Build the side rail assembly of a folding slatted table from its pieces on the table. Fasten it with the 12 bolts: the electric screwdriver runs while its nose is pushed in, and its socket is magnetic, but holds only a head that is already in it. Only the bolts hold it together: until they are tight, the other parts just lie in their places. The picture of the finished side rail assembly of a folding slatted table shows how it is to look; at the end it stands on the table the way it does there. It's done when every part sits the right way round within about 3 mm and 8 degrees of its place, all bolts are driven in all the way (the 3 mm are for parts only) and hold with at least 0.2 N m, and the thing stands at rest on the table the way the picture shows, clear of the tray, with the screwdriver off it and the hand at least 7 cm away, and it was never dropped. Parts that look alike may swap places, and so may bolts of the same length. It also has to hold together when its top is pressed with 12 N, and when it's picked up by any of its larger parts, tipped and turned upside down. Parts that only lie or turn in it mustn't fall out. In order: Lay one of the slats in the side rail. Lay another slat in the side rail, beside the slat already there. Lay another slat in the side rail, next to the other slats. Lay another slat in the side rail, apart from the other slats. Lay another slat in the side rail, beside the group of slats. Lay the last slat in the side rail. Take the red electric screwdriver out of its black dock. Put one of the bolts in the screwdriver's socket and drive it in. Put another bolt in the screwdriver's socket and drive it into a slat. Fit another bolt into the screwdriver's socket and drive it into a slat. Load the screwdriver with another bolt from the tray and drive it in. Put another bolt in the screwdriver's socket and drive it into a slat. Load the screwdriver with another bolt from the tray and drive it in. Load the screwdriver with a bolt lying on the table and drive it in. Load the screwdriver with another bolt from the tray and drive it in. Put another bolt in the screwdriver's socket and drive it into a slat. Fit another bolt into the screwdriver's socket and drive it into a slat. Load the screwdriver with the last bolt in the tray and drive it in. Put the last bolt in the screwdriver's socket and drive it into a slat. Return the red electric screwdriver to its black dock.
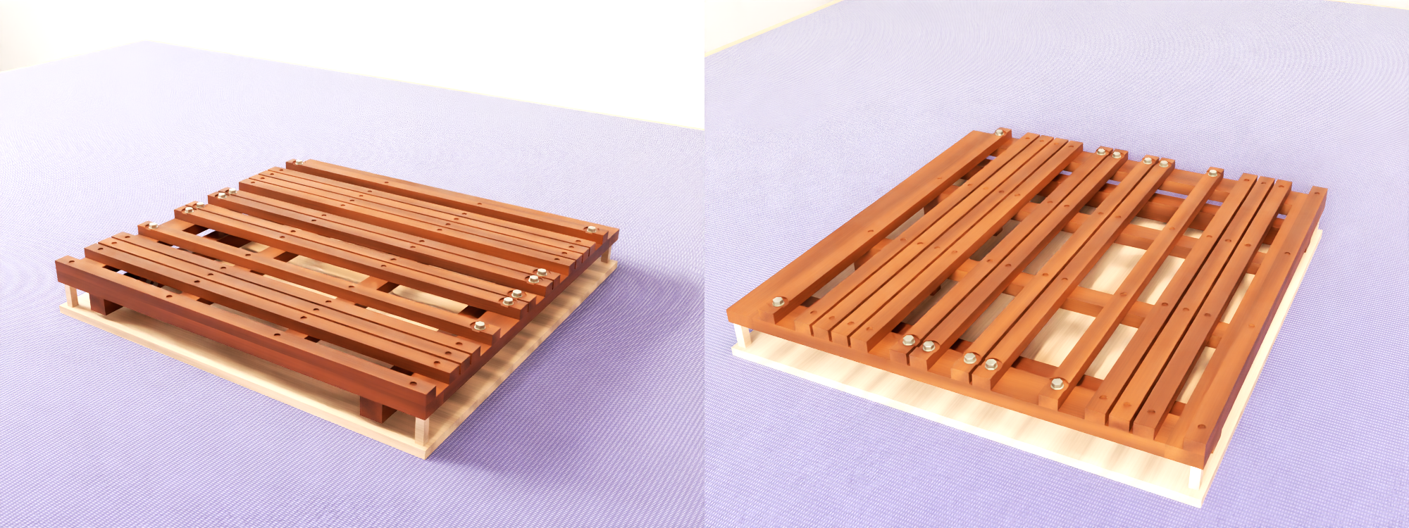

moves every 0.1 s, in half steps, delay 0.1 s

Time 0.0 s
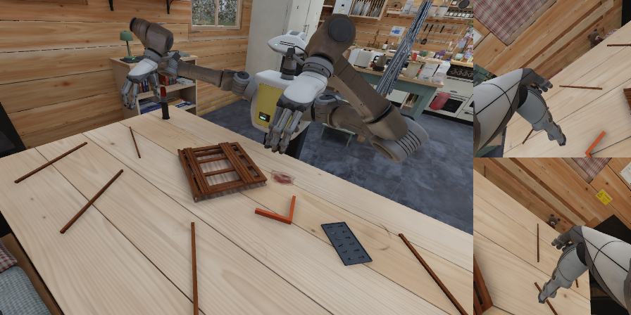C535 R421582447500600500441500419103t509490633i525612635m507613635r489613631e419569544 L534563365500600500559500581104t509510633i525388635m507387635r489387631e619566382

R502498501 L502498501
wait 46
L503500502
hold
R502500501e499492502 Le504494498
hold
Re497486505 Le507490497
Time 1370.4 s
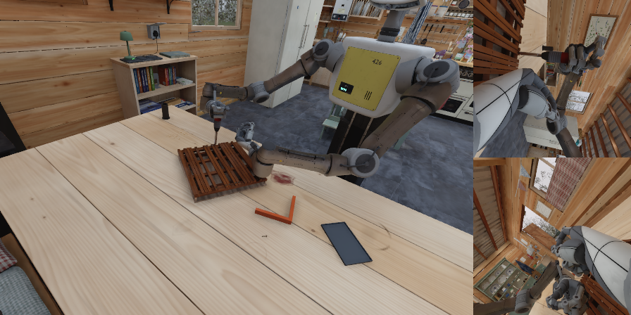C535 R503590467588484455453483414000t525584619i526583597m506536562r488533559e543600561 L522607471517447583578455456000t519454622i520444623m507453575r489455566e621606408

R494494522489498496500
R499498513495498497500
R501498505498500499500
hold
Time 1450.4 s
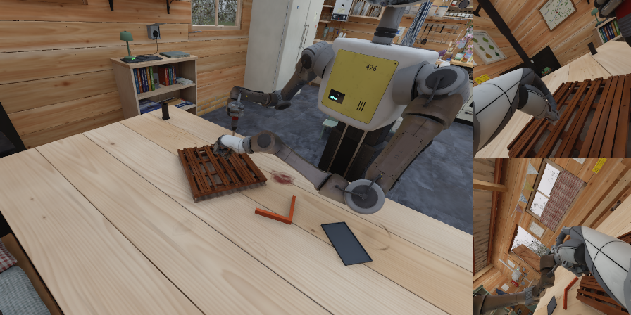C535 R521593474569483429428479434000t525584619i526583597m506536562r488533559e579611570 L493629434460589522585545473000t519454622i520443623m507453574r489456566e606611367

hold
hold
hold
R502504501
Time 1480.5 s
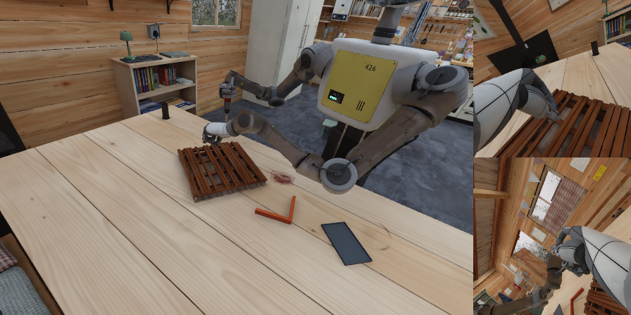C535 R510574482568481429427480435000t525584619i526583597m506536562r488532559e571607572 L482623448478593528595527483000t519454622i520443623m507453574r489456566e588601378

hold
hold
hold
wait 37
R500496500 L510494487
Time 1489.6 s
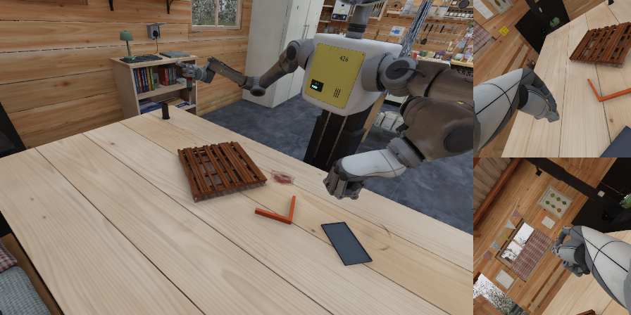C535 R450568529524481405404480480000t525584619i526583597m506536562r488532559e543603606 L567588346500600500599500490000t519454622i520443623m507453574r489456566e679531355

B493477500
hold
hold
hold
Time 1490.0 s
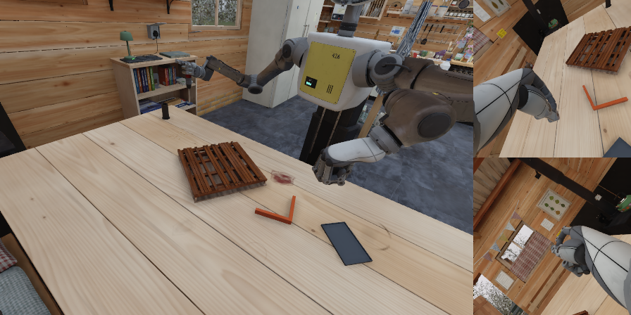C535 R448567534524482405404480479000t525584619i526583597m506536562r488532559e541603612 L565589351500600500599500490000t519454622i520443623m507453574r489456566e677531361

hold
hold
hold
hold
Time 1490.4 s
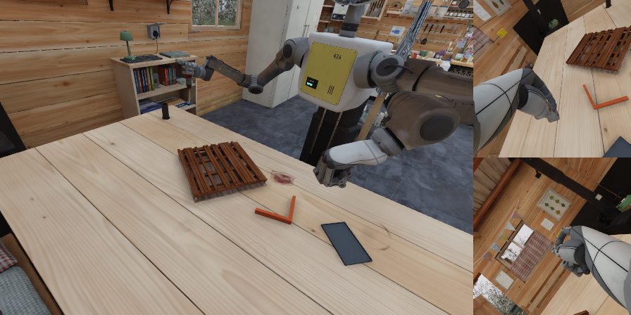C535 R448567534524481405404480480000t525584619i526583597m506536562r488532559e542603612 L565588351500600500599500490000t519454622i520443623m507453574r489456566e677531361

hold
hold
hold
hold
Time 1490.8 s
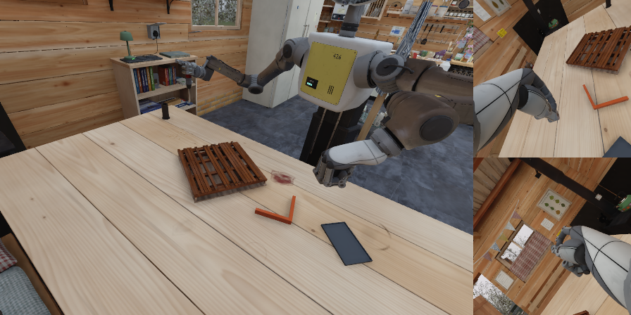C535 R448567534524482405404480480000t525584619i526583597m506536562r488532559e542603612 L565589351500600500599500490000t519454622i520443623m507453574r489456566e677531361

hold
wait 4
R493498503
R474498508502504501500
R452496513502510501500
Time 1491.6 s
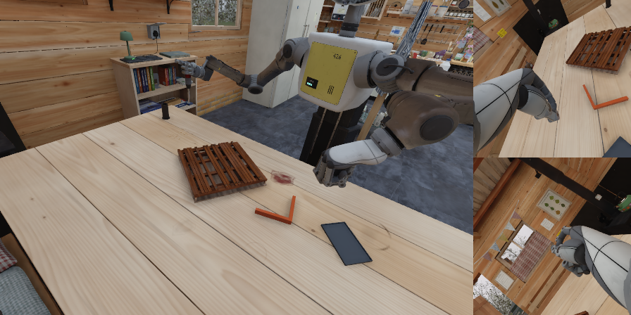C535 R446567534523482405404480480000t525584619i526583597m506536562r488532559e540603611 L566589351500600500599501490000t519454622i520443623m507453574r489456566e677531360

R434492517502518501500
R420488520500526500500
R412482522500532500500
R408480524502534501500
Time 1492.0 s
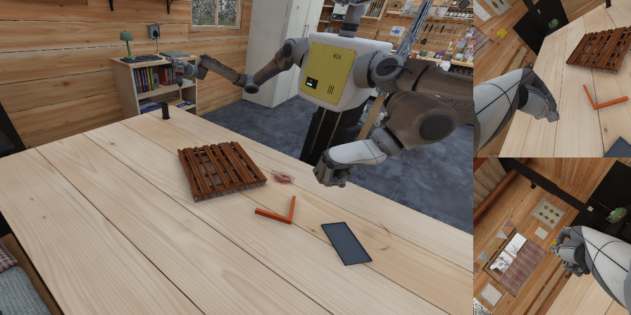C535 R428566538508481402402480496000t525584619i526583597m506536562r488532559e532601608 L565589351500600500599500490000t519454622i520443623m507453574r489456566e677531360

R407480523502534501500e455472494
R407486523500534500500
R409492523500534500500
R426508519500530500500
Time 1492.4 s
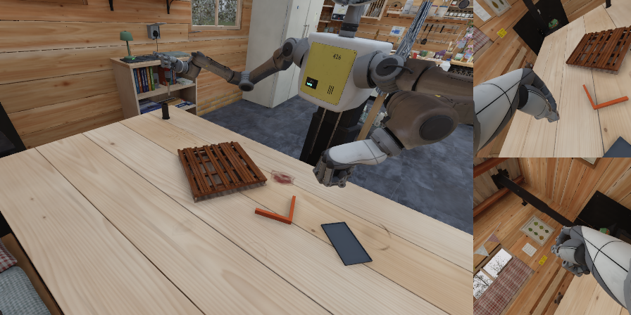C535 R408563542486481403404479518000t525584619i526583597m506536562r488532559e523597604 L565589351500600500599500490000t519454622i520443623m507453574r489456566e677531361

R451530512502524501500
R475542506503518499500
R492532505501510498500
R501518503
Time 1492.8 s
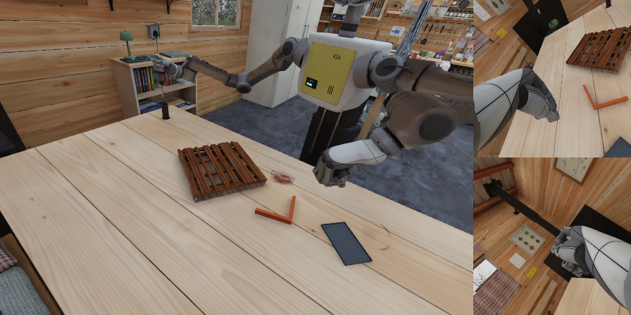C535 R400570544474481405407479530000t525584619i526583597m506536562r488532559e522600599 L565589351500600500599500490000t519454622i520443623m507453574r489456566e677531361

R503512499
R503508499
R502504501
hold
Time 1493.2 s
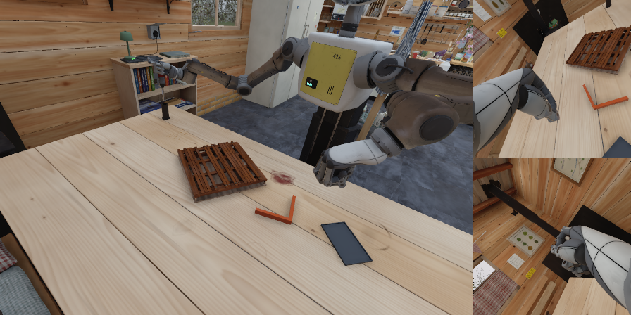C535 R400573544474481405407479530000t525584619i526583597m506536562r488532559e522602597 L565589351500600500599500490000t519454622i520443623m507453574r489456566e677531361

R502498501
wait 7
R504500500
R504508500
R503516499503500499500e500504493
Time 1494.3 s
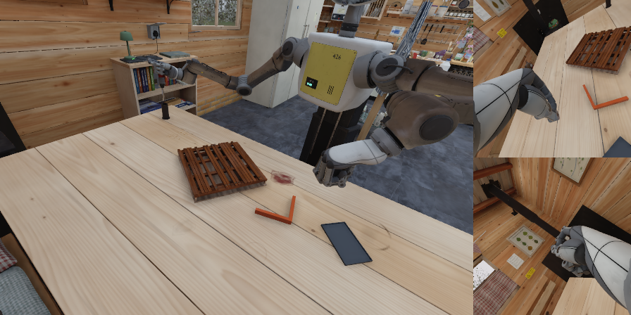C535 R400574544474481405407479530000t525584619i526583597m506536562r488532559e522602596 L565589351500600500599500490000t519454622i520443623m507453574r489456566e677531361

R503522499
R503526499
R503534499
R503538499
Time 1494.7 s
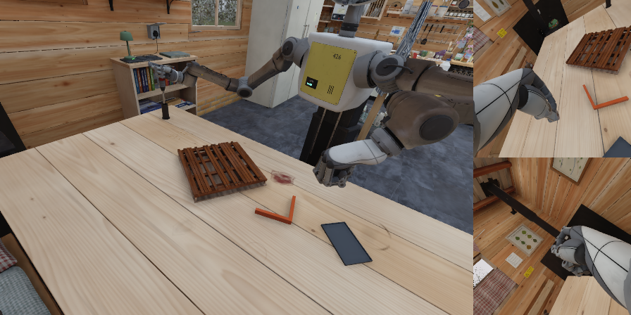C535 R400580544473482405407479530000t525584619i526583597m506536562r488532559e523606592 L565589351500600500599500490000t519454622i520443623m507453574r489456566e677531361

R502542501e500516472
R502544501
R503544499
R503540499
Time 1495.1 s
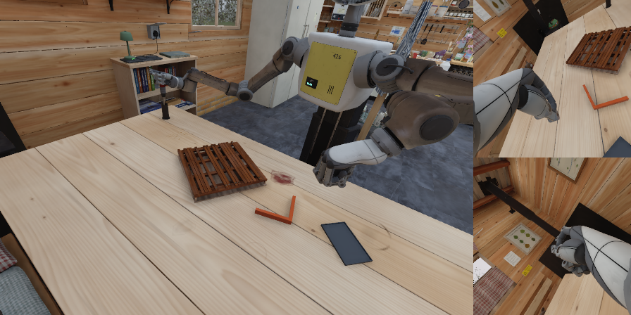C535 R400589544473481405407479530000t525584619i526583597m506536562r488532559e524609586 L565589351500600500599500490000t519454622i520443623m507453574r489456566e677531361

R502536501
R503530502
R502520501
R502512501
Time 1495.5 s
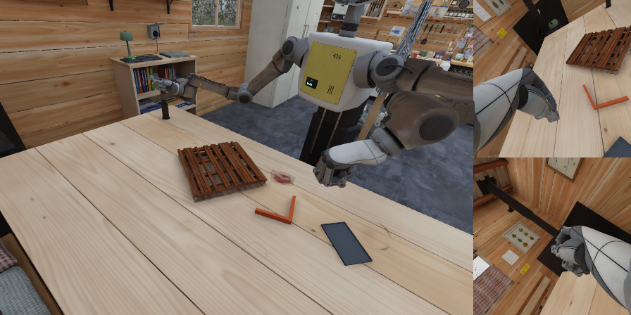C535 R400597544473482405407479530000t525584619i526583597m506536562r488532559e524611582 L565589351500600500599500490000t519454622i520443623m507453574r489456566e677531361

R503510499
R503506499
R502502501
hold
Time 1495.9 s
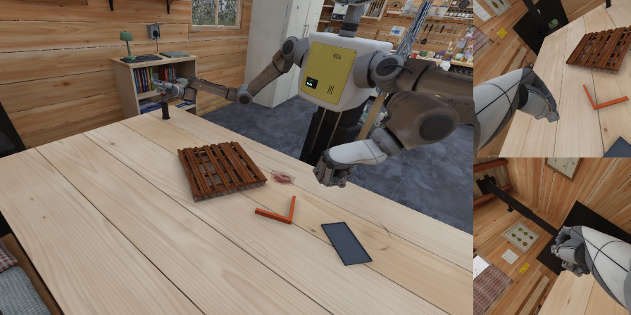C535 R400600544474482405407479530000t525584619i526583597m506536562r488532559e523612581 L565589351500600500599500490000t519454622i520443623m507453574r489456566e677531361

hold
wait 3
Rt502508494m500502496r500502496
R502498501500500500500i499495500m500502504r500502504
Rt502508494i499497504m500510530r500510529
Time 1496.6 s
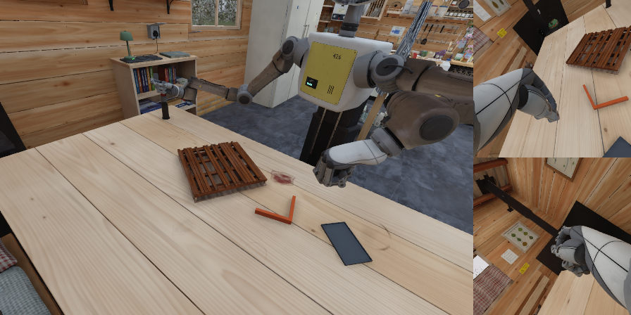C535 R400600544473482405407480530000t525584619i526583597m506536561r488532559e523612581 L565589351500600500599500490000t519454622i520443623m507453574r489456566e677531361

R503496499i500502513m499535552r499534549
Ri500504515m499547546r498548545
Rt502510492m499540523r498541524
Rt503511492m500521508
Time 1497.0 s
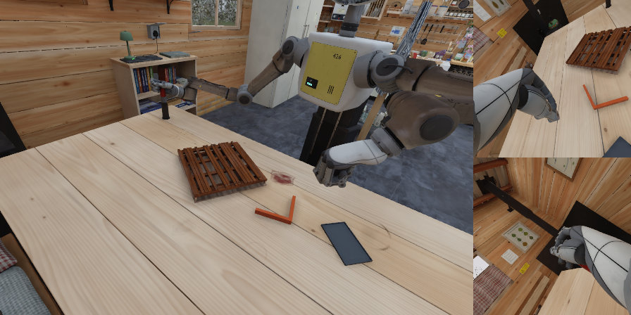C535 R400599544474482405407480530000t524579623i525585606m505566612r487562608e523612581 L565589351500600500599501490000t519454622i520443623m507453574r489456566e677531361

Rm500511503r499507501
Rm500506502
Rt503512491i500499502r500501500
hold
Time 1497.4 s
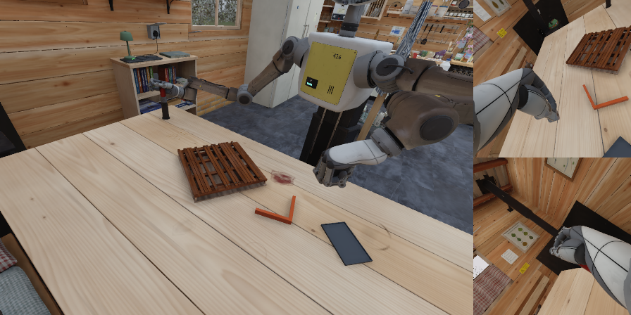C535 R400600544474482405407480530000t524579623i525588611m505590620r485584614e523612581 L565589351500600500599500490000t519454622i520443623m507453574r489456566e677531361

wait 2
R505498503
R508498507
R511496509e507500511
R513494510
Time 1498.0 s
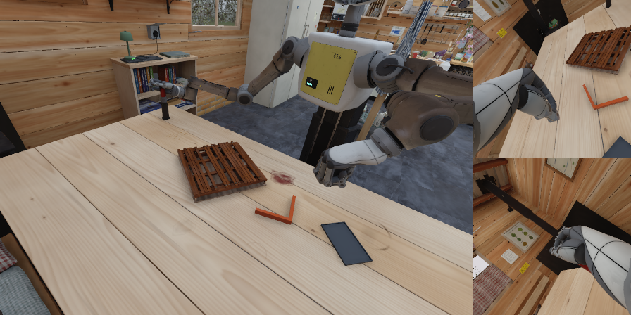C535 R401600545473482405407480530000t524579622i525589611m505591620r486584614e524612582 L565589351500600500599501490000t519454622i520443623m507453574r489456566e677531361

R513490510
R509486508
R506480506
R503472502
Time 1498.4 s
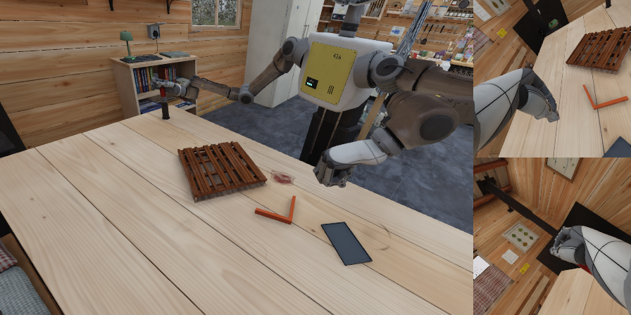C535 R403598547473482405407480530000t524580622i525589612m505591620r486584614e526612585 L565589351500600500599501490000t519454622i520443623m507453574r489456566e677531361

R503476502
hold
hold
hold
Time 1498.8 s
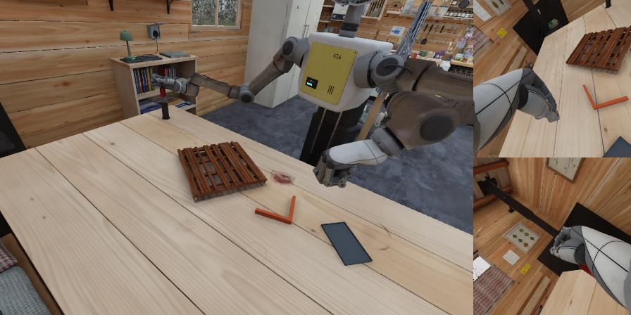C535 R403594547473482405407480530000t524580622i525589612m505591620r486584614e526611587 L565589351500600500599501490000t519454622i520443623m507453574r489456566e677531361

hold
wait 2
R502494501
R500480500
R500464500
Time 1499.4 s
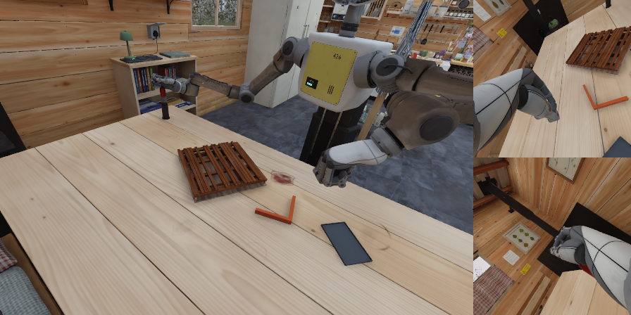C535 R403593547473482405407480530000t524580622i525590612m505591620r486584614e526611588 L565589351500600500599500490000t519454622i520443623m507453574r489456566e677531361

R500448500
R502440501e494474534
R502438501
R502446501
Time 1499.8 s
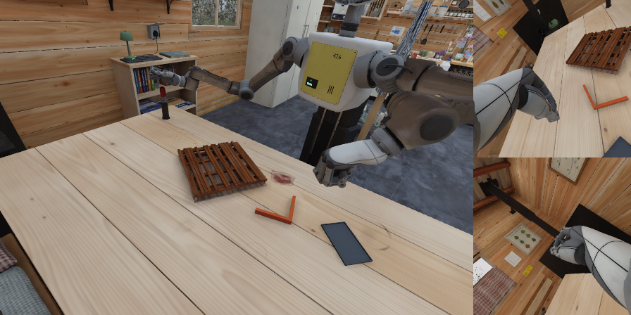C535 R402581547473482405407480530000t524580622i525590612m505591620r486584614e526606594 L565589351500600500599501490000t519454622i520443623m507453574r489456566e677531361

R502456501
R502468501
R503482499
hold
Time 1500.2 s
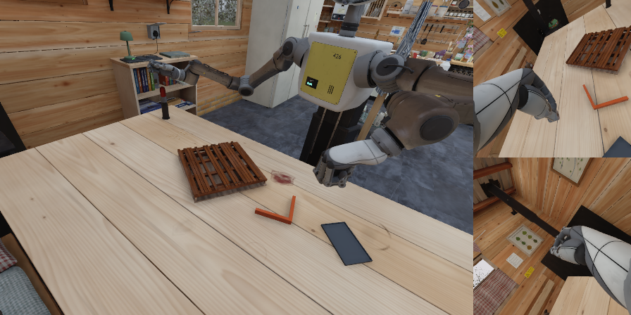C535 R402575547473482405407480530000t524580622i525590612m505591620r486584614e525603598 L565589351500600500599500490000t519454622i520443623m507453574r489456566e677531361

hold
hold
hold
hold
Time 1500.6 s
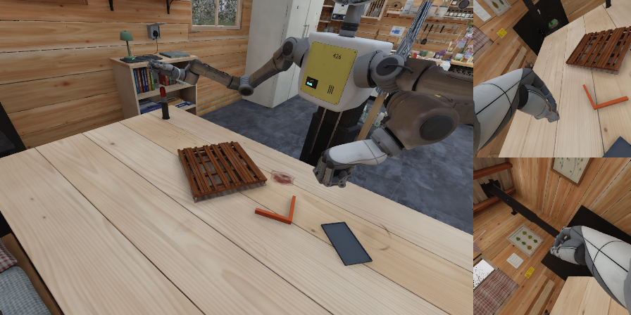C535 R402575547473482405407480530000t525580622i525590613m505591620r486584614e525602599 L565589351500600500599501490000t519454622i520443623m507453574r489456566e677531361

hold
hold
hold
hold
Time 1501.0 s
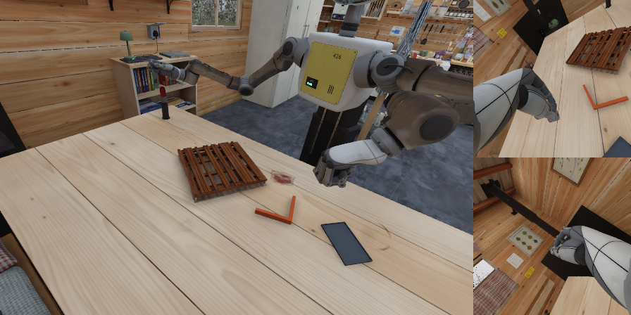C535 R402575547473482405407480530000t525580622i525590613m505591620r486584614e525602599 L565589351500600500599500490000t519454622i520443623m507453574r489456566e677531361

done
